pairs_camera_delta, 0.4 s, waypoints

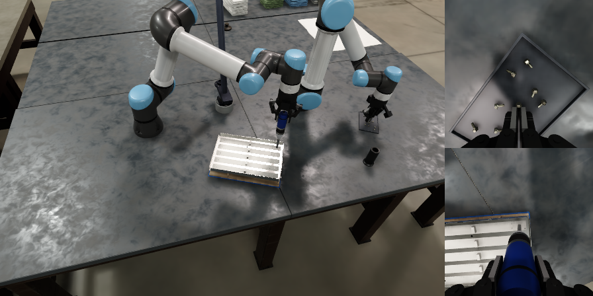R 256 -129 1256, -1 68 74, 96 21 -18, 38. L 765 -154 1549, -1 65 76, -94 26 -24, 2. Camera 1076, 0 -67 -74

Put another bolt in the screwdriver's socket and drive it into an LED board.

R: position x=+0 y=+3 z=+3 rotation rx=+0.1 ry=+0.2 rz=+0.6 grip=-37 | L: position x=+0 y=-8 z=-9 rotation rx=+0.1 ry=-0.3 rz=-0.2 grip=-2
